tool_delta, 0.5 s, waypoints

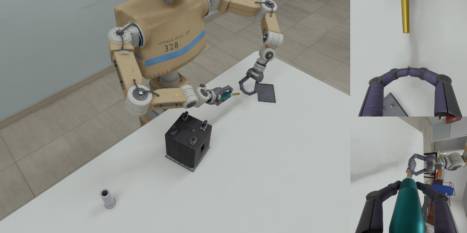R 241 875 884, 66 51 56, 47 -86 23, 25, tips 0 -22 146, 0 20 146. L 363 975 994, -37 87 -33, -67 0 74, 0, tips 0 7 130, 0 -6 131. Base. Camera 1038, -1 76 65, 100 2 0

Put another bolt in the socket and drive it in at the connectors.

R502501551500500521485t500527488i500463480 L499500500500500500501t500494497i500509494 B500500500
